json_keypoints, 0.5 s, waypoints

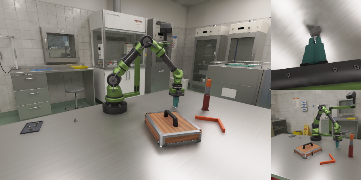R 233 362 27, -1 1 -100, 47 88 1, 3. Camera 826 -476 386, -76 60 -25, 62 79 1
{"arm": {"points": [234.2, 359.9, 147.0, 227.5, 351.5, 27.0, 238.2, 371.6, 27.1]}}

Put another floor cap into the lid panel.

{"arm": {"points": [232.3, 360.8, 153.5, 224.7, 350.8, 33.5, 237.1, 374.1, 33.6]}}
